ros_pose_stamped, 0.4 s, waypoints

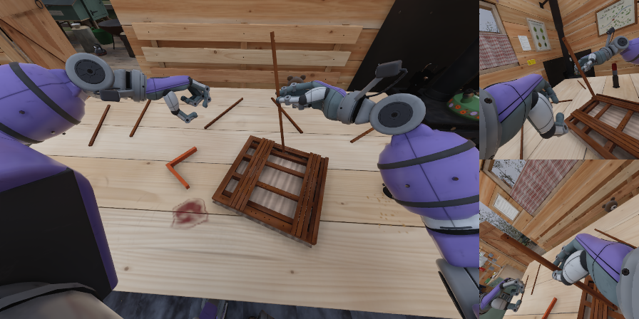R 554 83 273, -26 93 -24, 96 24 -11, 7, tips 16 38 124, 23 60 125, 6 60 125, -10 43 56. L 470 271 231, 20 -52 -83, -82 38 -43, 12, tips 17 -28 106, 17 -67 108, 6 -43 74, -10 -41 66. Base. Head 24 51. Camera 172 30 488, 58 25 -78, 40 -92 0
right_pose: {position: {x: 0.5536, y: 0.0830, z: 0.2732}, orientation: {x: -0.512, y: -0.599, z: -0.344, w: 0.511}}
right_gripper: {position: 0.0070}
right_thumb: {thumb_x: 0.0155, thumb_y: 0.0383, thumb_z: 0.1237}
right_index: {index_x: 0.0233, index_y: 0.0605, index_z: 0.1250}
right_middle: {middle_x: 0.0064, middle_y: 0.0602, middle_z: 0.1248}
right_ring: {ring_x: -0.0100, ring_y: 0.0429, ring_z: 0.0556}
left_pose: {position: {x: 0.4700, y: 0.2706, z: 0.2313}, orientation: {x: 0.479, y: -0.829, z: 0.286, w: 0.047}}
left_gripper: {position: 0.0125}
left_thumb: {thumb_x: 0.0170, thumb_y: -0.0276, thumb_z: 0.1061}
left_index: {index_x: 0.0175, index_y: -0.0669, index_z: 0.1078}
left_middle: {middle_x: 0.0063, middle_y: -0.0433, middle_z: 0.0739}
left_ring: {ring_x: -0.0103, ring_y: -0.0406, ring_z: 0.0658}
base: {forward: 0.0000, left: 0.0000, turn_left: 0.000}
head: {pan: 0.413, tilt: 0.892}

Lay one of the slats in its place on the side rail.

right_pose: {position: {x: 0.5300, y: 0.0774, z: 0.2359}, orientation: {x: -0.434, y: -0.755, z: -0.349, w: 0.345}}
right_gripper: {position: 0.0000}
right_thumb: {thumb_x: 0.0161, thumb_y: 0.0472, thumb_z: 0.1207}
right_index: {index_x: 0.0228, index_y: 0.0563, index_z: 0.1240}
right_middle: {middle_x: 0.0059, middle_y: 0.0558, middle_z: 0.1235}
right_ring: {ring_x: -0.0099, ring_y: 0.0421, ring_z: 0.0562}
left_pose: {position: {x: 0.4700, y: 0.2706, z: 0.2313}, orientation: {x: 0.478, y: -0.829, z: 0.286, w: 0.047}}
left_thumb: {thumb_x: 0.0173, thumb_y: -0.0282, thumb_z: 0.1063}
left_index: {index_x: 0.0174, index_y: -0.0669, index_z: 0.1077}
left_middle: {middle_x: 0.0063, middle_y: -0.0434, middle_z: 0.0734}
left_ring: {ring_x: -0.0102, ring_y: -0.0406, ring_z: 0.0659}
base: {forward: 0.0001, left: -0.0002, turn_left: 0.000}
